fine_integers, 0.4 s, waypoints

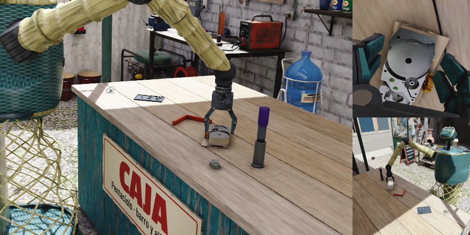R 813 -313 68, 0 0 -100, -96 29 0, 86. Base. Camera 344 -1969 643, 17 94 -30, 99 -16 6
81331,-31318,6764,18660,-25253,-45,8622,0,0,0

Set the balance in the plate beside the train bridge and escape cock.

81377,-31339,10241,18651,-25244,-3,8620,4,1,6
